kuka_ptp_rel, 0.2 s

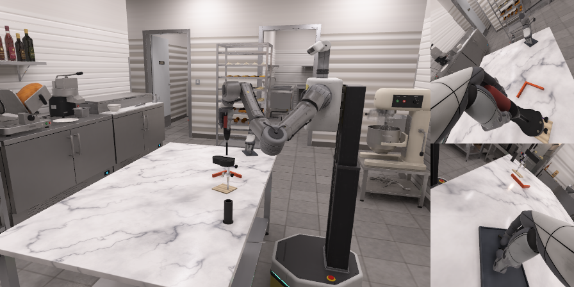R joints 15 52 -15 77 91 -80 -85, 519 -479 768, 0 0 -100, 12 99 0, 3, tips 17 37 122, 19 65 123, 7 47 80, -11 43 72. L joints 29 58 -3 130 87 -90 -3, 522 275 1120, 0 0 -100, -50 87 0, 29, tips 15 -30 134, 24 -74 135, 6 -75 135, -11 -68 131. Torso joints 794. Base. Camera 136 1793 1424, 28 -93 -24, -96 -29 0

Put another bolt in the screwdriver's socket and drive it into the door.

R: PTP_REL {A1 0.08, A2 -0.13, A3 -0.08, A4 -0.18, A5 -0.08, A6 0.06, A7 -0.08}
R: GRIP(3.1)
L: GRIP(13.1)
